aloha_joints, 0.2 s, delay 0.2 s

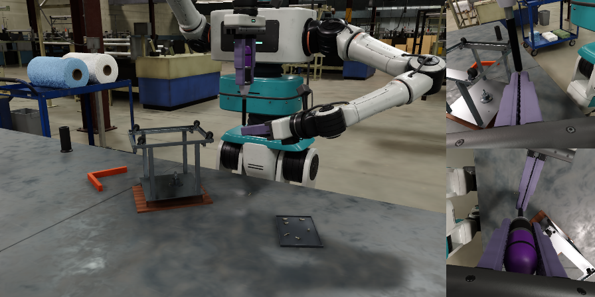R joints 127 -2 -100 89 -53 81 2, 341 89 343, 0 0 -100, 99 -12 0, 33. L joints 53 64 -78 103 -28 61 -102, 344 101 204, -23 -94 -25, -97 24 0, 2. Torso joints 389. Base. Camera 1268 562 459, -83 -48 -29, -50 86 0
[0.920, 1.117, -1.357, 1.790, -0.485, 1.069, -1.783, 0.01, 2.211, -0.043, -1.741, 1.551, -0.922, 1.416, 0.035, 0.25, 0.389, 0.000, 0.000, 0.000]

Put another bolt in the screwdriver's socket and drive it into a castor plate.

[0.919, 1.117, -1.358, 1.789, -0.485, 1.069, -1.784, 0.00, 2.178, -0.038, -1.715, 1.554, -0.957, 1.435, -0.162, 0.18, 0.390, 0.000, 0.000, 0.000]
